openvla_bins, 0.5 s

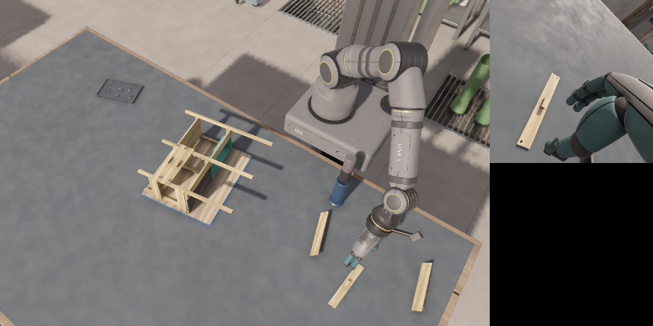R 304 249 1112, 12 52 84, -81 55 -22, 51, tips 13 9 105, 17 72 105, 4 72 105. Base. Camera 1138, 1 -59 -81

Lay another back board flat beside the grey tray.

98 100 154 132 178 174 109 129 141 127 128 120 127 128 124 127 128 128 128
